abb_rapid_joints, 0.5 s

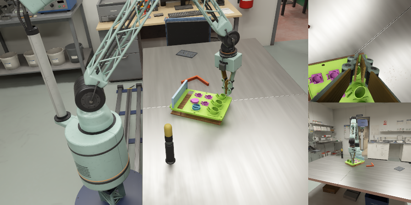R joints 41 35 109 4 31 150, 607 -481 844, 8 -3 -100, -24 -97 1, 6. Torso joints 6. Base. Camera -683 -901 1708, 66 49 -57, 54 -84 -9
MoveAbsJ [40.6,35.4,109.0,3.5,30.9,150.0], vmax, fine, tool0;
g_MoveTo 5.8;
Set_torso [6.3];
Set_base [0.0,0.0,0.0];

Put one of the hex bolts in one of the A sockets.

MoveAbsJ [40.6,35.7,109.2,3.6,30.3,149.9], vmax, fine, tool0;
g_MoveTo 0.2;
